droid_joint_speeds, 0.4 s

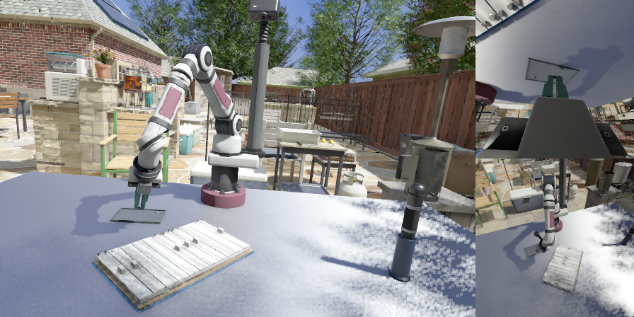R joints 22 44 100 -49 71 -41, 273 -222 69, -47 -28 -84, 37 -92 10, 6. Camera 1064 57 396, -98 -1 -21, -3 100 7

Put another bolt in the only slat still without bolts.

[0.15, -0.14, -0.09, 0.58, -0.43, -0.04, 1.00]
